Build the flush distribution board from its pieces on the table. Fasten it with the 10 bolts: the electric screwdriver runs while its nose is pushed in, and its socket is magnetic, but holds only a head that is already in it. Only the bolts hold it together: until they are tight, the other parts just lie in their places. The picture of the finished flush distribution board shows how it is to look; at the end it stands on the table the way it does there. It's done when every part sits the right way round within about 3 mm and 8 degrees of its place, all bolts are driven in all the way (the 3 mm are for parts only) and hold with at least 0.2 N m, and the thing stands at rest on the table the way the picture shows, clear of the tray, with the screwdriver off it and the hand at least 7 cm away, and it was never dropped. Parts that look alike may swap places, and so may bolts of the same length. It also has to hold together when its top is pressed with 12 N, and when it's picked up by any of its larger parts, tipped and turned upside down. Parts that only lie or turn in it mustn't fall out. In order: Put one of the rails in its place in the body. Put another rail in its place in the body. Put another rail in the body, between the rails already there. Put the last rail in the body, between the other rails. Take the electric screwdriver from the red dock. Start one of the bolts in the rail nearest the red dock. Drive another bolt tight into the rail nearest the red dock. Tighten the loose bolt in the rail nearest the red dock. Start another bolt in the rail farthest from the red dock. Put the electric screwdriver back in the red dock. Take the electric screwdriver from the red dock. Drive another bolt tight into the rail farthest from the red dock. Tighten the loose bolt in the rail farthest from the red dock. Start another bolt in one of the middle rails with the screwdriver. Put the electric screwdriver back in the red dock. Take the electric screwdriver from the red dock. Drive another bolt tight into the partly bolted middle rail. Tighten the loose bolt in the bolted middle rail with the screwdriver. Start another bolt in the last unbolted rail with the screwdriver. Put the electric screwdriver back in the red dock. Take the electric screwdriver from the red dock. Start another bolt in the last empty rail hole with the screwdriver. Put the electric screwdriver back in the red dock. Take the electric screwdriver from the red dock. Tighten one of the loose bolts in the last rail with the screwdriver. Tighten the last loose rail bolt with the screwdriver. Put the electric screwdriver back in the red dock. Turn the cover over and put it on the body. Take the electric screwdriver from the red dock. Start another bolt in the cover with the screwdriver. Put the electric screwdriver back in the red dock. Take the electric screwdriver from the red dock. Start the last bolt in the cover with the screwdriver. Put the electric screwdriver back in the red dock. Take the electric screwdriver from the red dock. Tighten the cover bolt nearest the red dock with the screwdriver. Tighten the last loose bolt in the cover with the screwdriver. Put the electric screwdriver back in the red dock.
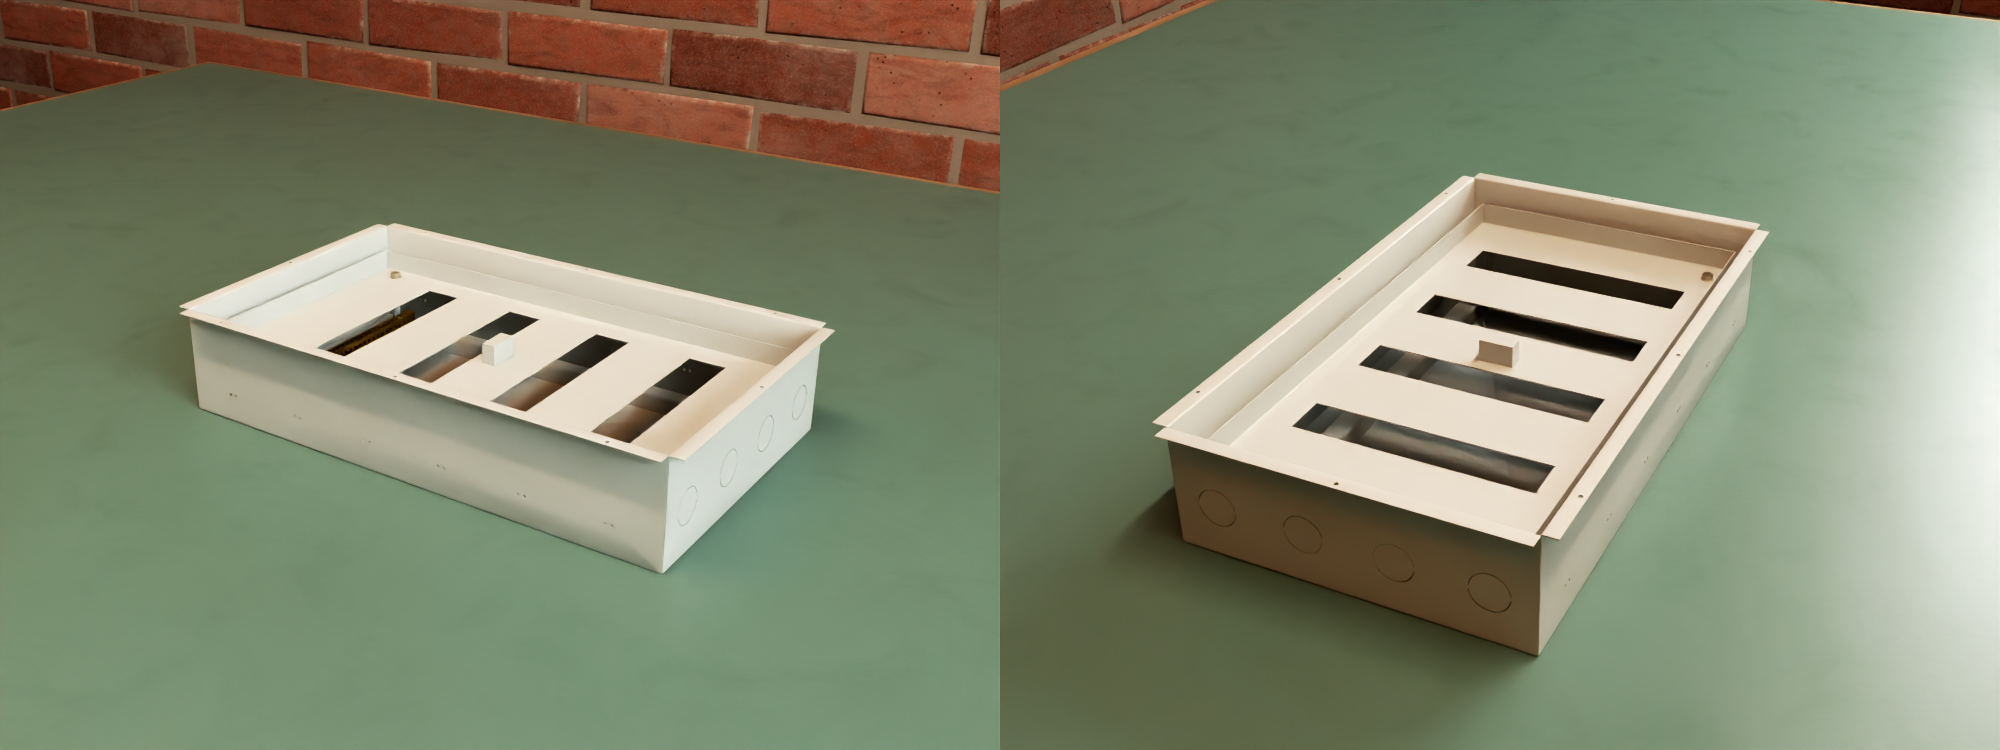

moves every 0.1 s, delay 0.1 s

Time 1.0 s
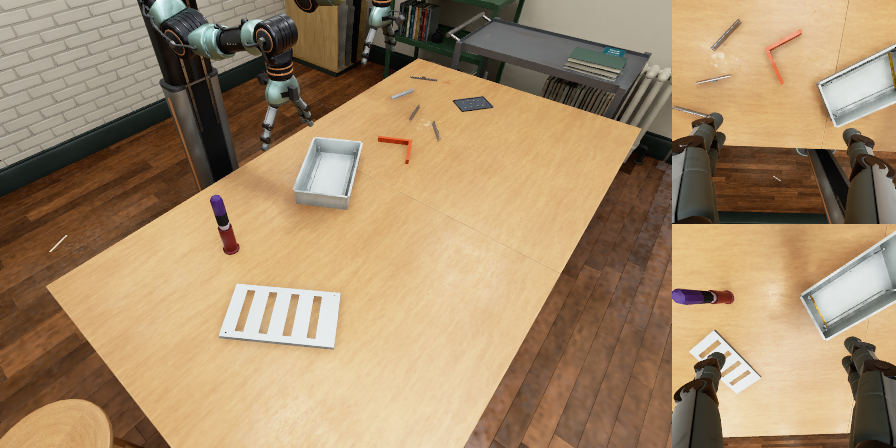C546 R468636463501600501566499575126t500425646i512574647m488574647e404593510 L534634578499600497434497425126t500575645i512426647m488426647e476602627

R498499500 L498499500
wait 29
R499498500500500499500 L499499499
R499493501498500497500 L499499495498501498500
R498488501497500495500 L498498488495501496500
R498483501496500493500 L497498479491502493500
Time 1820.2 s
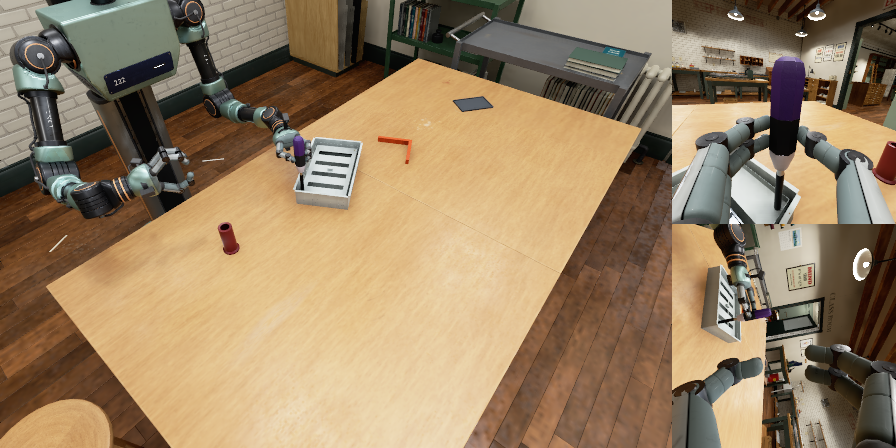C546 R407650447587495549503401485040t500471629i512528631m488528631e298675469 L470677492540499408408498460024t500520646i512479646m488479646e385688596

hold
hold
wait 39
L499501501
L499502501
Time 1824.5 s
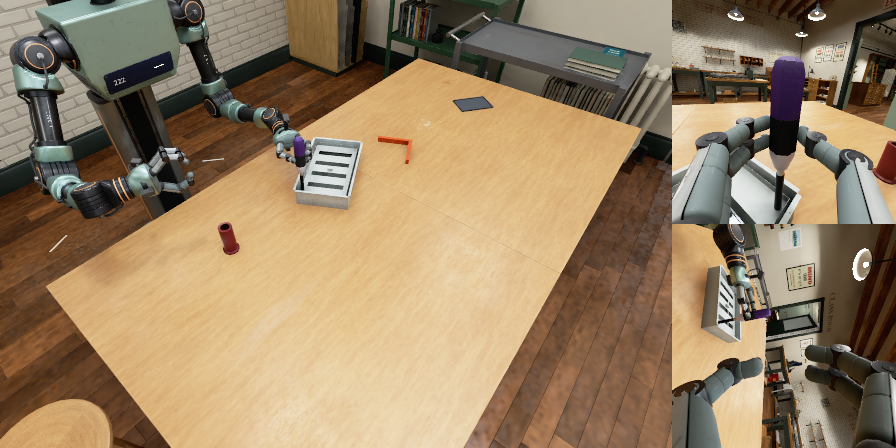C546 R407650447587495549503401485040t500471629i512528631m488528631e299675469 L470677492540499408408498460024t500520646i512479646m488479646e386687596

L499503501
L500505501
hold
L499504501
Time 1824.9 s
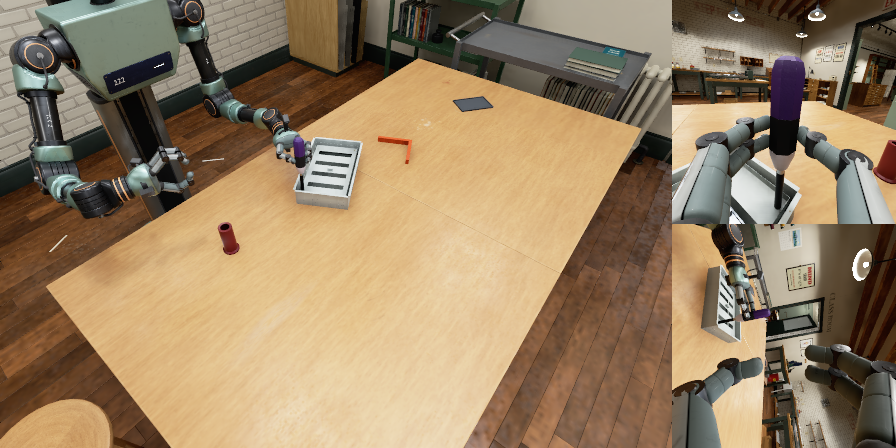C546 R407650447587495549503401485040t500471629i512528631m488528631e299675469 L470678492540499408408498460024t500521646i512479646m488479646e385687596

hold
hold
hold
hold
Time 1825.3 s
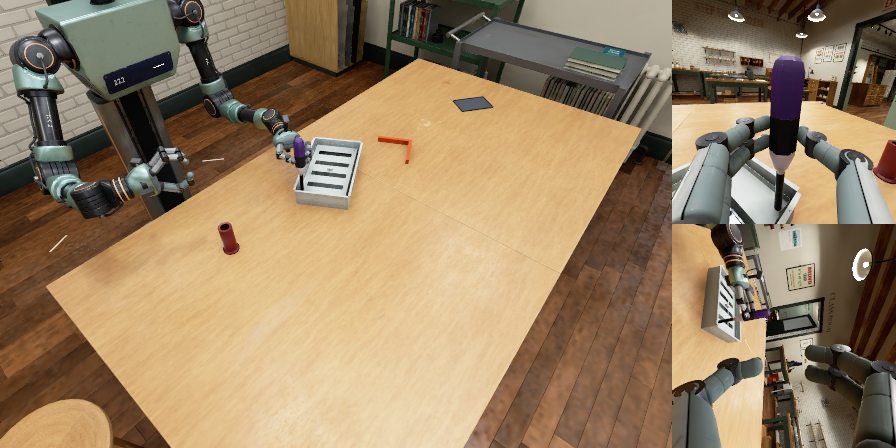C546 R407650447587495549503401485040t500471629i512528631m488528631e299675469 L470678492540499408408498460024t500521646i512480646m488479646e385688596

Lm500517494
hold
L500504501
Lt500476489
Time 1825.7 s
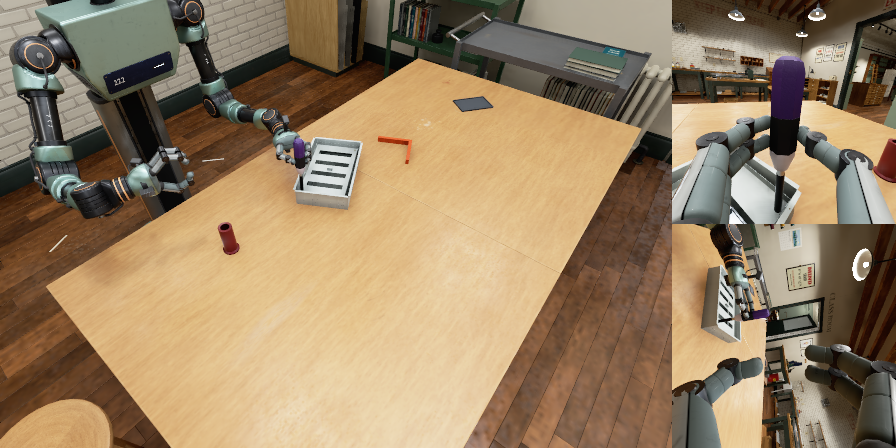C546 R407650447587495549503401485040t500471629i512528631m488528631e299675469 L470679492540499408408498460024t500521646i512480646m488479645e385688596

hold
hold
hold
hold
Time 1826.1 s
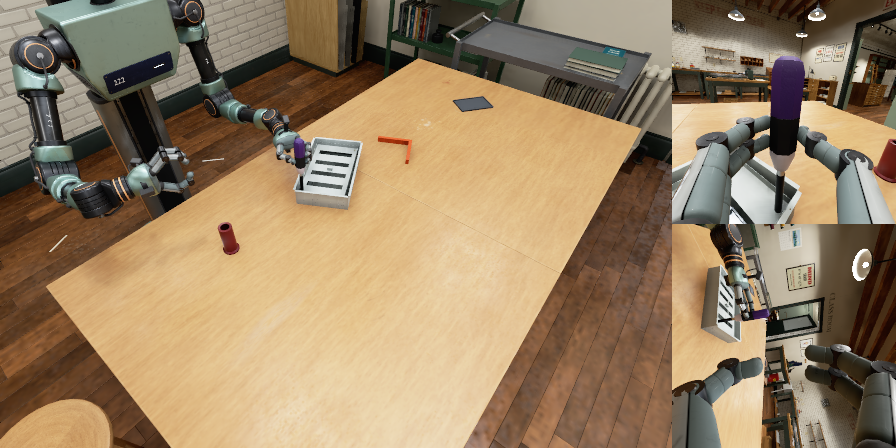C546 R407650447587495549503401485040t500471629i512528631m488528631e299675469 L470679492540499408408498460024t500521646i512480646m488479645e385688596

L500500501i500518493
L500498500
L499497500
L499496500
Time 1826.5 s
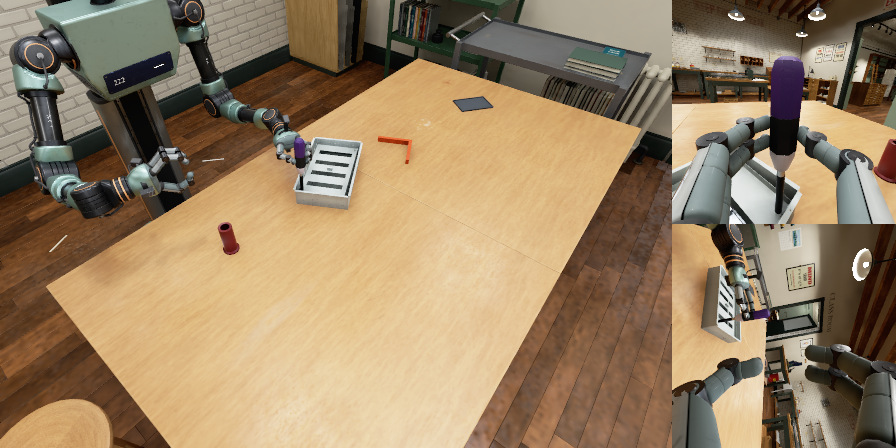C546 R407650447587495549503401485040t500471629i512528631m488528631e299675469 L470678492540499408408498460024t500521646i512480646m488479645e385688596

hold
hold
hold
hold
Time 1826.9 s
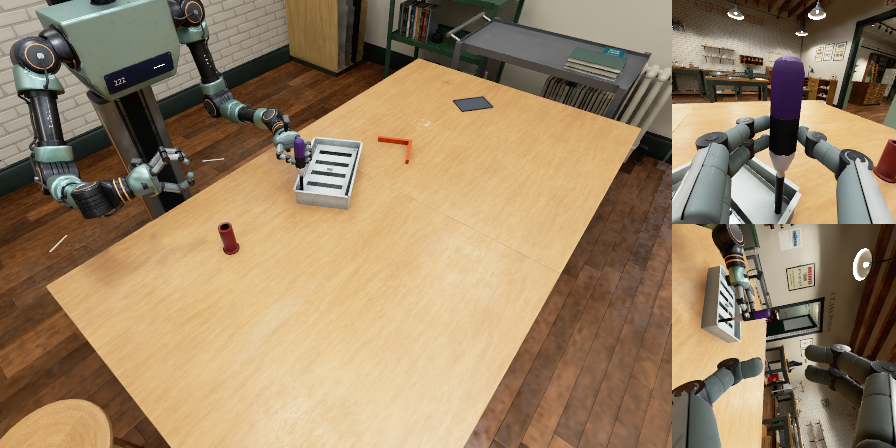C546 R407650447587495549503401485040t500471629i512528631m488528631e299675469 L470678492540500408408498460024t500521646i512479646m488479646e385688596

hold
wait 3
L499498501500499500500
L499499501500497500500m500517494
L499499501499496500500
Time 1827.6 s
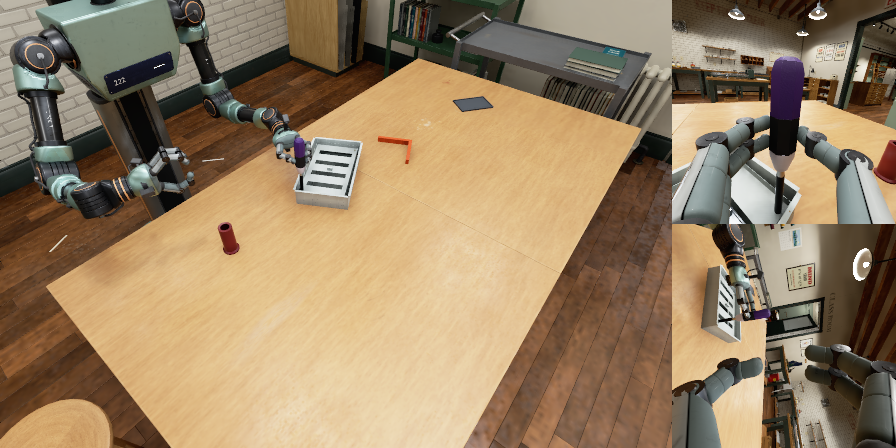C546 R407650447587495549503401485040t500471629i512528631m488528631e298675469 L470678492541500409409498459024t500521646i512479646m488479646e385688596

L498499500499496499500
hold
L500498501500500500500t500477490
L501497501500502500500i500519493
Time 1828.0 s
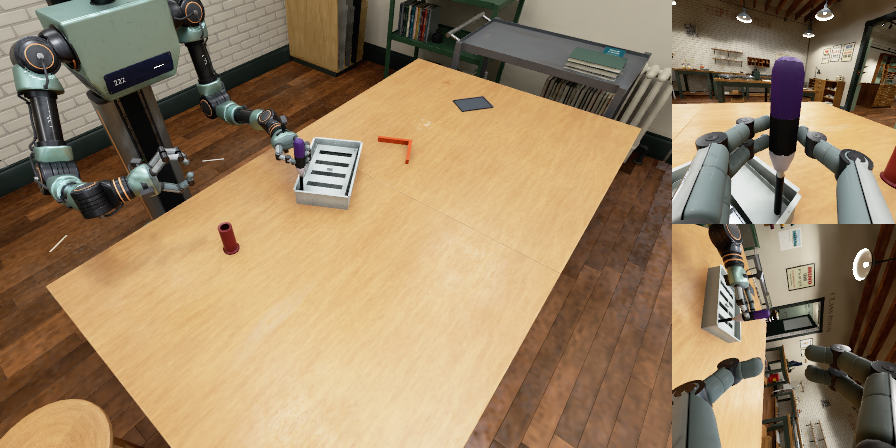C546 R407650447587495549503401485040t500471629i512528631m488528631e298675469 L470678491545499410410498455024t500520646i512479646m488479646e382688594

L500497501500503500500
L500497501500503500500
L500496501
hold
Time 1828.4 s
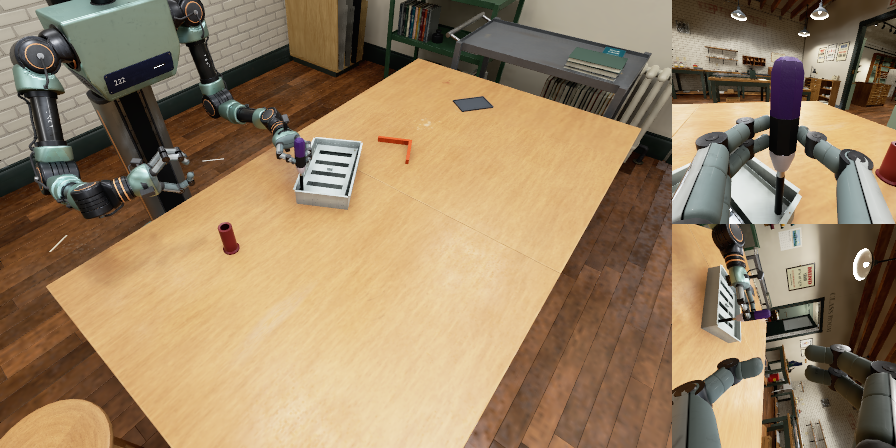C546 R407650447587495549503401485040t500471629i512528631m488528631e298675469 L470678491541499409409498459024t500521646i512479646m488479646e384688595

L499496500
hold
hold
hold
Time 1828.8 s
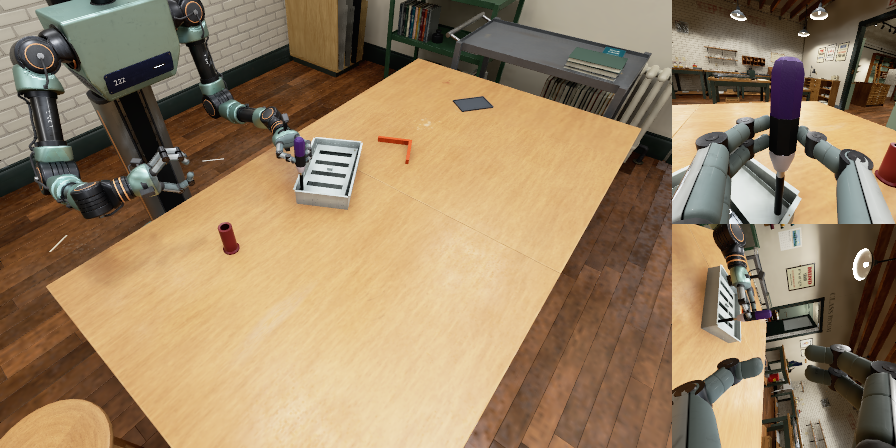C546 R407650447587495549503401485040t500471629i512528631m488528631e298675469 L470677491541499409409498459024t500521646i512479646m488479646e385688595

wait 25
Lm500516495
hold
hold
hold
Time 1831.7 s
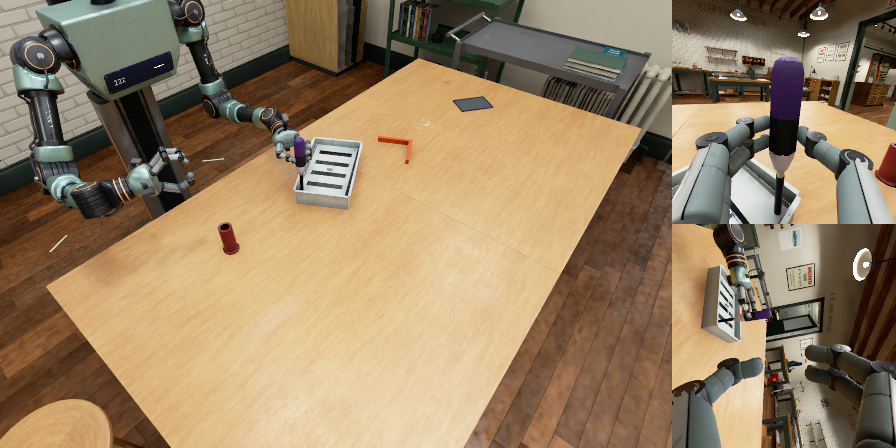C546 R407650447587495549503401485040t500471629i512528631m488528631e298675469 L470677491541499409409498459024t500520646i512479647m488479646e385688595

hold
hold
hold
hold
hold
hold
hold
hold
hold
hold
hold
hold
hold
hold
hold
hold
hold
hold
hold
hold
hold
hold
hold
hold
Li500520492
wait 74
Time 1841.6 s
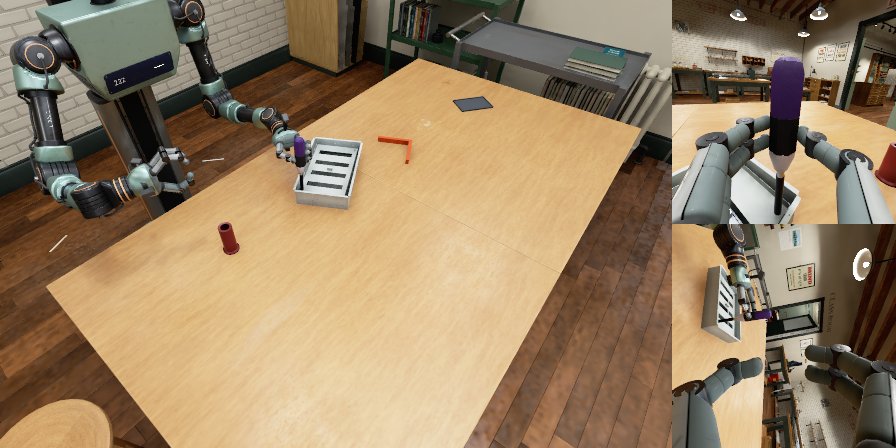C546 R407650447587495549503401485040t500471629i512528631m488528631e298675469 L470677491541499409409498459024t500520646i512479647m488479646e385688595

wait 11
L500497501
L500494501
L499490501
L499485501
L499480501
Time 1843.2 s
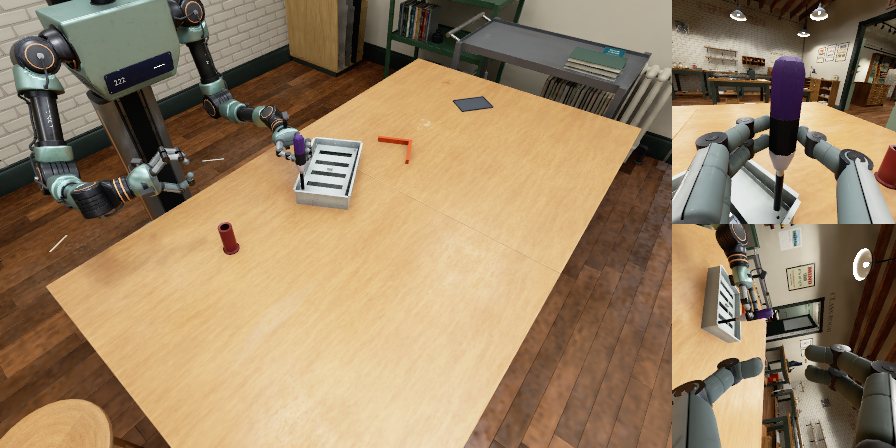C546 R407650447587495549503401485040t500471629i512528631m488528631e298675469 L470674491541499409409498459024t500520646i512479646m488479646e385687595

L499479501
L499482501
L499487501
hold
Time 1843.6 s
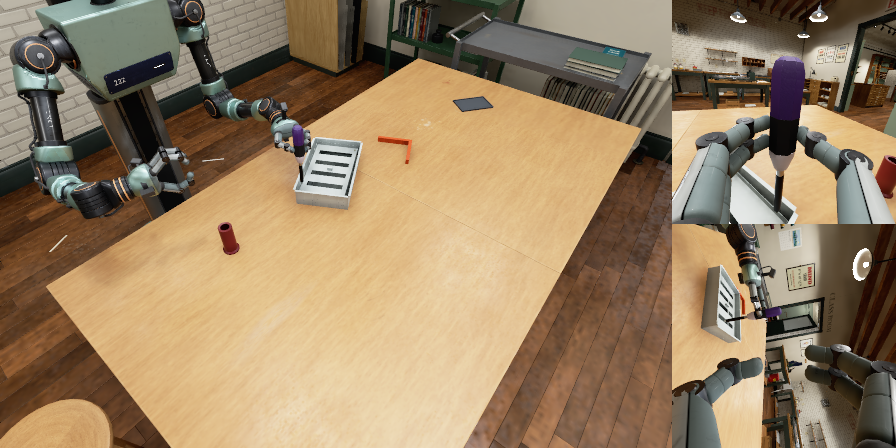C546 R407650447587495549503401485040t500471629i512528631m488528631e298675469 L470667491541499409409498459024t500520646i512479646m488479646e386687594

hold
hold
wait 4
L500498502
hold
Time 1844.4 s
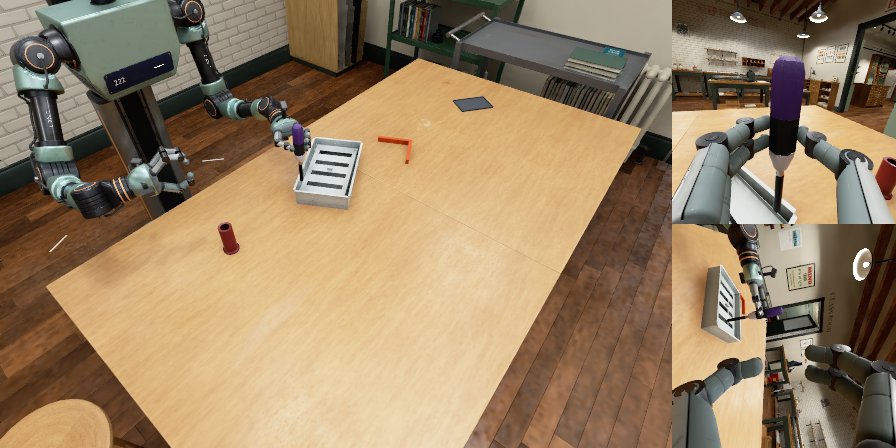C546 R407650447587495549503401485040t500471629i512528631m488528631e298675469 L470666491541499409409498459024t500520646i512479646m488479646e386687594

hold
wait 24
Li500520491
hold
hold
